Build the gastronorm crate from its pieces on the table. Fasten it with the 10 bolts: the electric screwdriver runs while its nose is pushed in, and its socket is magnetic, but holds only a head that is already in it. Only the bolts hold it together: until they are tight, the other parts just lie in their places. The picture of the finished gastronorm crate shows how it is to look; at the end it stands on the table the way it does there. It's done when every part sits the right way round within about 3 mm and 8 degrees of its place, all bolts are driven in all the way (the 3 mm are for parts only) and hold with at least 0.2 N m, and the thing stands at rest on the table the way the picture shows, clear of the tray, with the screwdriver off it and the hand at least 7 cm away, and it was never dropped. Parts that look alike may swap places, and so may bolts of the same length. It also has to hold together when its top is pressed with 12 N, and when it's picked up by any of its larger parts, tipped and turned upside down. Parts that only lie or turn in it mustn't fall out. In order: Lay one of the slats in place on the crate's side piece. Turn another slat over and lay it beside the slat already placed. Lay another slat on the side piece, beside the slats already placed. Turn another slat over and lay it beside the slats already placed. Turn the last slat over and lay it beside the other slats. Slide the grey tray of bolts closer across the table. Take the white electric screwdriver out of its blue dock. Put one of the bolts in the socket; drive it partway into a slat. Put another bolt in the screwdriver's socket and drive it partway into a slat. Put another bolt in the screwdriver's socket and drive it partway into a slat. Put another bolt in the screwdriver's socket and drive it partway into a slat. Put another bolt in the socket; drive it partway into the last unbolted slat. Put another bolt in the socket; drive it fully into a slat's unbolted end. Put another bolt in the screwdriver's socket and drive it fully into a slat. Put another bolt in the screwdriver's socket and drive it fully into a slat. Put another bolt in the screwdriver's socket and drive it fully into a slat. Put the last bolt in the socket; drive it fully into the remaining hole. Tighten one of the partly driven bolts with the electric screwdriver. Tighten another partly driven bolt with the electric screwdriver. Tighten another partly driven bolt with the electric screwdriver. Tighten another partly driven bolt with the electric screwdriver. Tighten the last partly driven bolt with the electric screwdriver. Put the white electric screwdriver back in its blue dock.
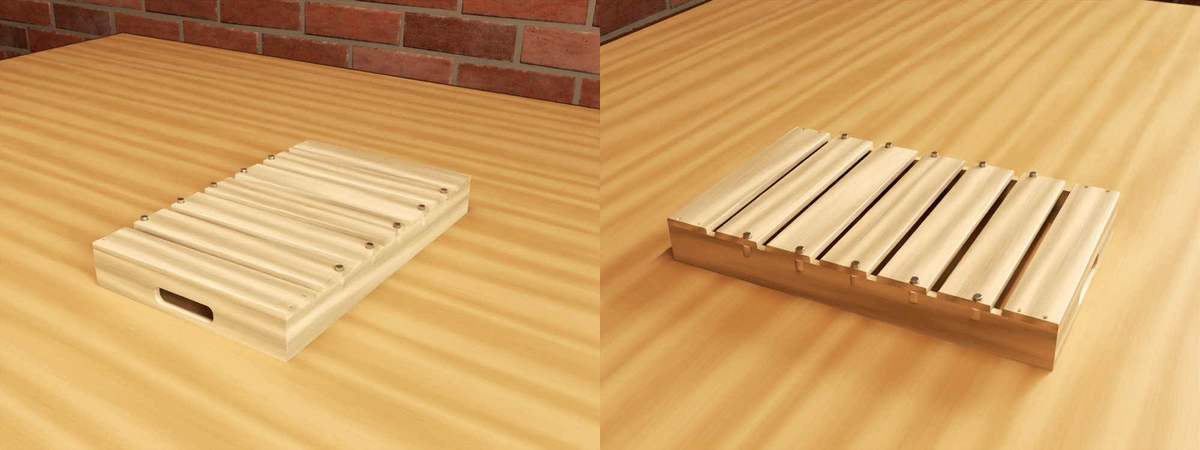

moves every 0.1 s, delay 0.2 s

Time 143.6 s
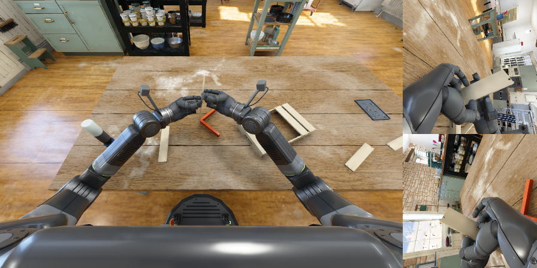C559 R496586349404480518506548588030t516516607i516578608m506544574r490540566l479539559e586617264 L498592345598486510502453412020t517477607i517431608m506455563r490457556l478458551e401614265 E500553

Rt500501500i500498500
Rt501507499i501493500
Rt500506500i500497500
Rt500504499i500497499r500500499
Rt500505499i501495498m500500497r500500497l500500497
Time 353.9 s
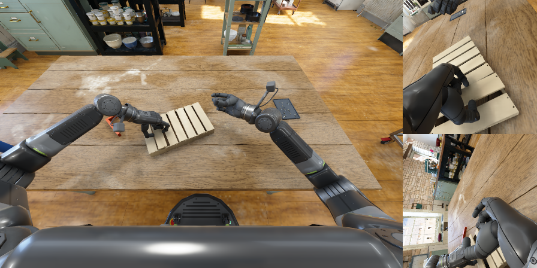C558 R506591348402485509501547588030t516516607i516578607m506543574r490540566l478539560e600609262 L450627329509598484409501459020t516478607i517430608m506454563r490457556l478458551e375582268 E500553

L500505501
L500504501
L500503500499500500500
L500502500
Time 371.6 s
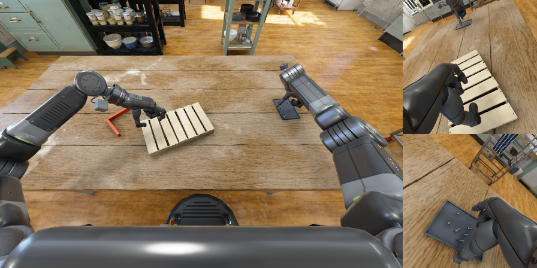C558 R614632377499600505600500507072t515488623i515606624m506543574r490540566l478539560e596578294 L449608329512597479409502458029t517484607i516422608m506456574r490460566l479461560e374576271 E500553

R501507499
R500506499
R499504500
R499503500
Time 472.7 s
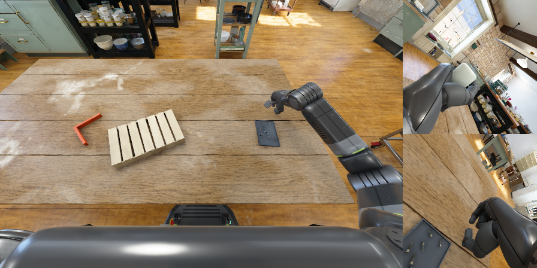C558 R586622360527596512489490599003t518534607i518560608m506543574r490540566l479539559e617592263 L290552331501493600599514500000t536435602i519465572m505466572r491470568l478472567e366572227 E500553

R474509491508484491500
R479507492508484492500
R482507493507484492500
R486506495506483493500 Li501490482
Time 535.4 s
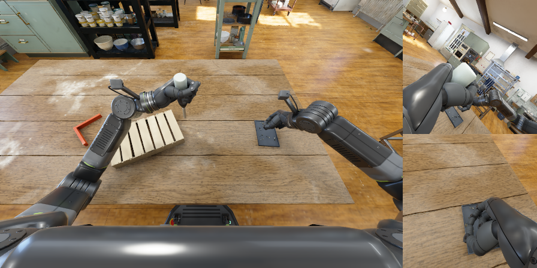C558 R568619337447585505550526583000t518541606i519553607m506545563r490543556l478542551e629581252 L505563325592500461462528412000t536435602i520465572m505466571r491471567l479472566e409612273 E500553

R482491497503494518500 L542471486495504490500t498497499e530500522
R482493496504493518500e504496490 L541472487495505490500t498499500
R483494496504493519500 L542472487495505491500
R484494495505494519500 L542471487495505492500t498499499e532490524
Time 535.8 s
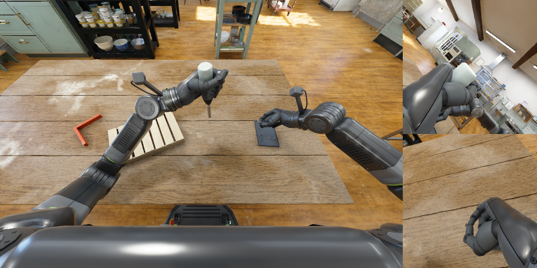C558 R560615337427568502534534588000t518541606i519553607m506545563r490543556l478542551e631580248 L523551320588483456462527412000t536435602i520465571m505466571r491471567l479472566e422613282 E500553

R486494494505494518500 L538474488495505493500m501490483e527487524
R487495493506494518500 L532478491495504494500e526490518
R488494492506494518500 L522484494496502496500
R488495490506494518500 L513490496498501497500
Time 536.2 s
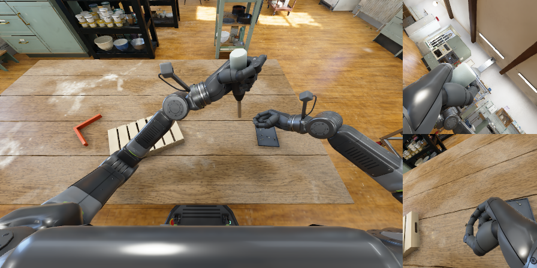C558 R553612335412547499517534592000t518541606i519553607m506545563r490543556l478542551e631581244 L539540315582469451458526413000t536437603i520465571m506466571r491471567l479472566e435609290 E500553

R488494489507494518500 L504495498l499488479
R489494488507493518500 L500498499
R490494487507493517500
R492493486507493517500 Lr498486486
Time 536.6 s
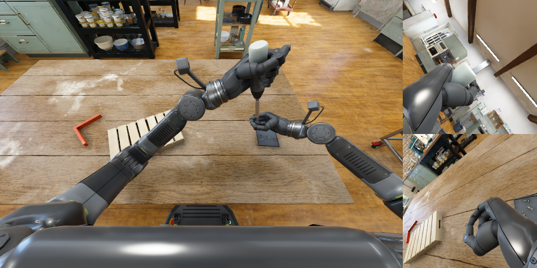C558 R548609331403524494501528596000t518541606i519553607m506545563r490543556l478542551e626591238 L544536313580464451458525413000t536437603i520465571m506466571r491471567l479472566e439609291 E500553

R493493485507494517500 Lm500490484
R493493485508493518500 Li502490483
R493493485508493517500
R493491486507493516500 Ll499487480
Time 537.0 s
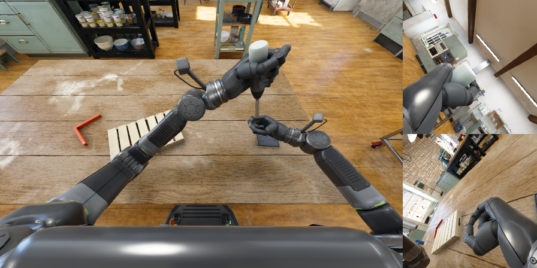C558 R546605325401501486487516598000t518541606i519553607m506545563r490543556l478542551e615605232 L544536313580464451458525413000t536437603i520465571m506466571r491471567l479472566e440609291 E500553

R495490488506494513500
R496490491504496510500
R497491494502497506500
R498493497501498503500 Lm499490484
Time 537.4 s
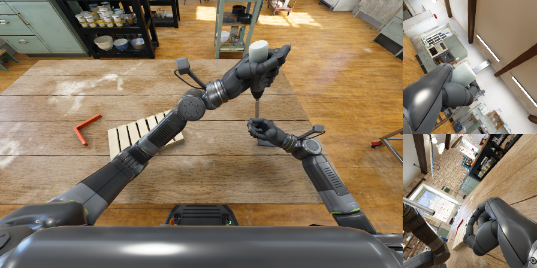C558 R544601320404482477476503597000t518541606i519553607m506545563r490543556l478542551e607613230 L544536313580464451458524413000t536437603i520465571m506466571r491471567l479472566e440609291 E500553

hold
R499498500
hold
hold
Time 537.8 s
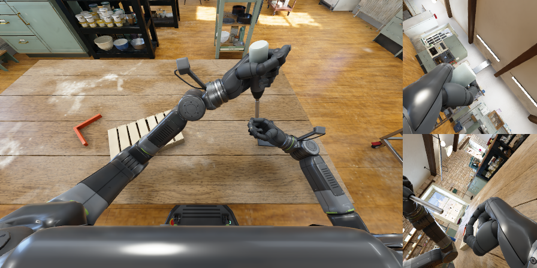C558 R543599319406479475474500597000t518541606i519553607m506545563r490543556l478542551e606614230 L544536313580464451458524413000t536437603i520465571m505466571r491471567l479472566e440609291 E500553

Rt500505497
hold
Lm500490484
hold
R499499499
Li501490483
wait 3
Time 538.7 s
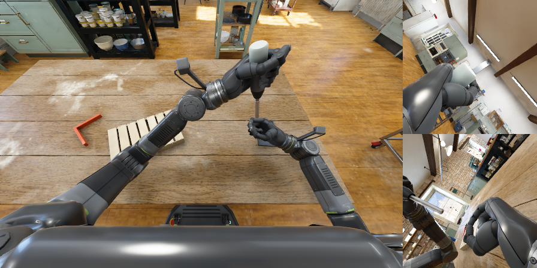C558 R543599318406479475474500597000t518541606i519553607m506545563r490543556l478542551e606614230 L544536313580464451458524413000t536437603i520465571m506466571r491471567l479472566e440609291 E500553

Lm501490484
Li502490483
hold
Lr499486487l498487481
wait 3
Ll499487480
Lm500490484
Lr498486487
hold
hold
R499499500500501500500
R499499499500503500500 L501500499500500502500
R499499499500507500500 L504501499500499503500
R499499498500511500500 L509503499501498506500
R499498498500514500500 L513505499502496508500
R499498498500512500500 L516508499501495511500m499490483
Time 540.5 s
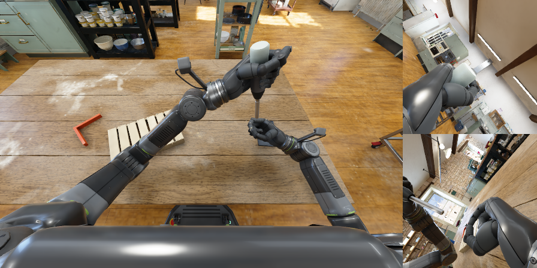C558 R543599319404479481481501598000t518541606i519553607m506545563r490543556l478542551e605614225 L546537313581466452458523412000t536437603i520465571m506466571r491471567l479472566e442609290 E500553

R499499499500510500500 L518511499501494512500
L518511499501494512500e517500499
L517510499501494512500e511495504
L514510499501495510500e505493507
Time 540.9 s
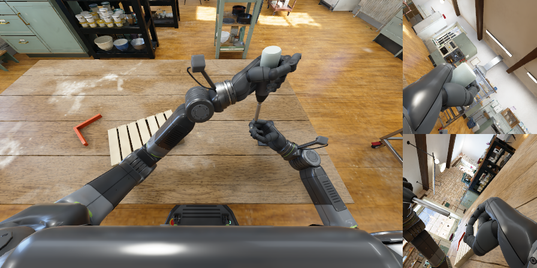C558 R543599319402479497497501600000t518541606i519553607m506545563r490543556l478542551e602615219 L553542313588479458461518410000t536437603i520465571m505466571r491471567l479472566e449611289 E500553

R499499500 L511511499501496508500e501494507
L506510499501498506500r498486486
L502508499m500490484
L500506499
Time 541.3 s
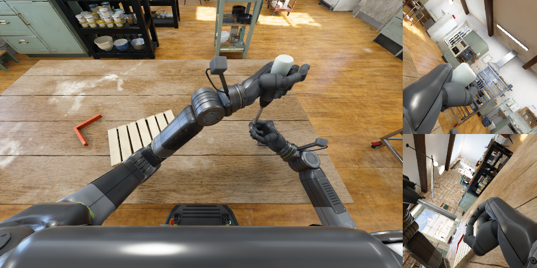C558 R543599319402479497497501600000t518541606i519553607m506545563r490543556l478542551e602615219 L559547313592491463465515408000t536437603i520465571m505466571r491471567l479472566e450609291 E500553

L499504500
L499501500i502490484
L499501500
Lm501490484
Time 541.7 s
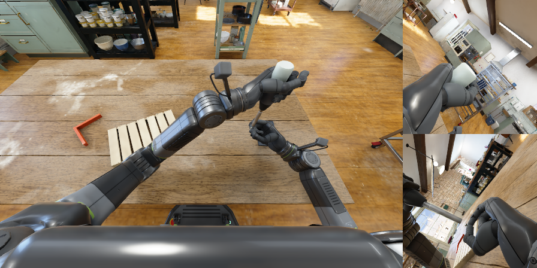C558 R543599319402479497497501600000t518541606i519553607m506545563r490543556l478542551e602615219 L559550313593492463464514408000t536437603i520465571m505466571r491471567l479472566e449609290 E500553

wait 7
Lm500490484
Lr499486487
hold
hold
hold
hold
hold
Li501490483
hold
hold
hold
Lm499490483
hold
hold
Li502490483
Lr498486486
hold
L498500499m500490484
L497502499
L497504499
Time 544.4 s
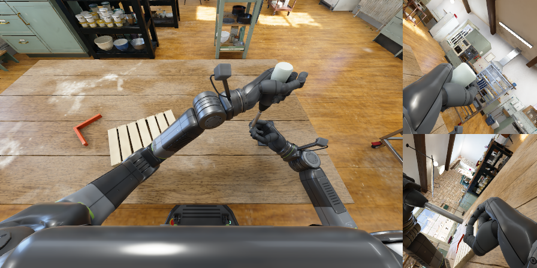C558 R543599319402479497497501600000t518541606i519553607m506545563r490543556l478542551e602615219 L559550313593492463464514408000t536437603i520465572m505466571r491471567l479472566e449610290 E500553

L498504499
L498504499
L498503499r498486487
hold
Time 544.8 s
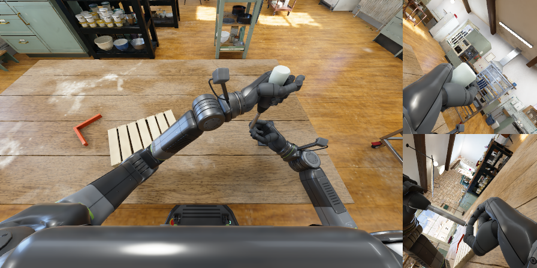C558 R543599319402479497497501600000t518541606i519553607m506545563r490543556l478542551e602615219 L559553313593492463464514408000t536437603i520465571m505466571r491471567l479472566e448611289 E500553

L499500499m501490484
hold
hold
R499498500 L499498500
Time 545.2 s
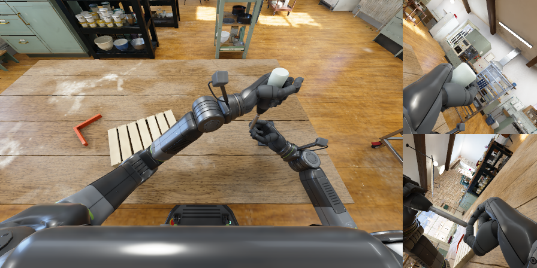C558 R543599319402479497497501600000t518541606i519553607m506545563r490543556l478542551e602615219 L559553312593492463464515408000t536437603i520465571m506466571r491471567l479472566e448611288 E500553

L499497500
L499494500
L499492500l498488481
L498489500
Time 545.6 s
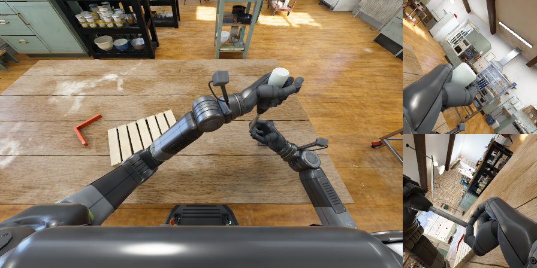C558 R543599319402478497497501600000t518541606i519553607m506545563r490543556l478542551e602615219 L559553313593492463464514408000t536437603i520465571m506466571r491471567l479472566e448611288 E500553

L498488500
L499489500m500490484
Rt500505497 L499493500500499502500
L499496500
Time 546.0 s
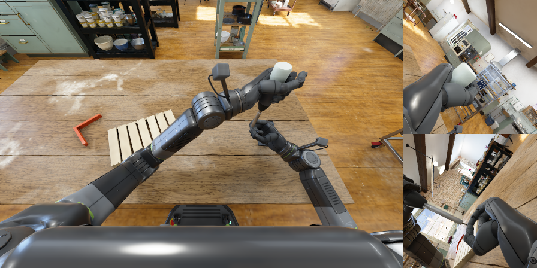C558 R543599319402479497497501600000t518541605i519552606m506545563r490543556l478542551e602615219 L559549313593492463464514408000t536437603i520465572m506466571r491471567l479472566e450610290 E500553

L499499500500500501500
hold
Ll499487480
L499498499501500500500
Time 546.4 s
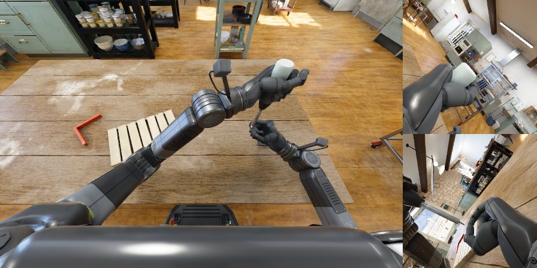C558 R543599319402479497497501600000t518542605i519552606m506545563r490543556l478542551e602615219 L559549313593493464465514407000t536437603i520465572m506466571r491471567l478472566e450609290 E500553

hold
hold
Lr499486486
hold
hold
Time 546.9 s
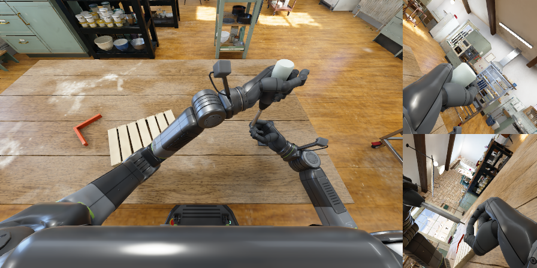C558 R543599319402479497497501600000t518542605i519552606m506545563r490543556l478542551e602615219 L559549313593493464465514408000t536437603i520465571m505466571r491471567l479472566e450609290 E500553

Lm499490483
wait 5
Lm500490484
Lr498486487l499487480
hold
hold
hold
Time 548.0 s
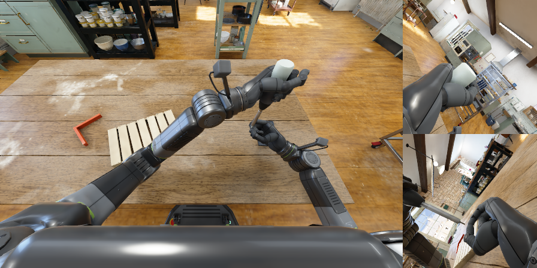C558 R543599319402479497497501600000t518542605i519552606m506545563r490543556l478542551e602615219 L559549313593493464465514408000t536437603i520465572m505466571r491471567l479472566e450609290 E500553

hold
hold
Lm501490484
hold
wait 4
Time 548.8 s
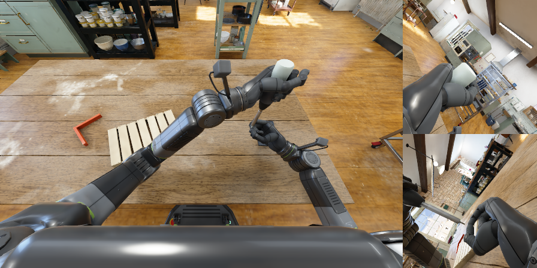C558 R543599319402479497497501600000t518542605i519552606m506545563r490543556l478542551e602615219 L559549313593493464465514408000t536437603i520465571m506466571r491471567l479472566e450609290 E500553

hold
hold
Lm500490484
hold
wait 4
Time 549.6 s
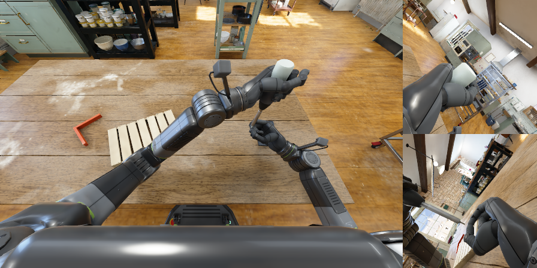C558 R543599319402479497497501600000t518542605i519552606m506545563r490543556l478542551e602615219 L559549313593493464465514408000t536437603i520465571m506466571r491471567l479472566e450609290 E500553

hold
hold
hold
hold
Lm499490483
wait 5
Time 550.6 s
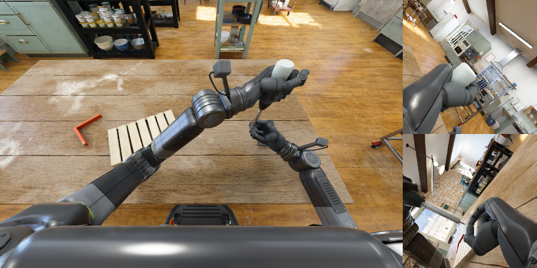C558 R543599319402479497497501600000t518542605i519552606m506545563r490543556l478542551e602615219 L559549313593493464465514408000t536437603i520465572m505466571r491471567l479472566e450609290 E500553

Lm500490484
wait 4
Ll499488480
Lm501490484
hold
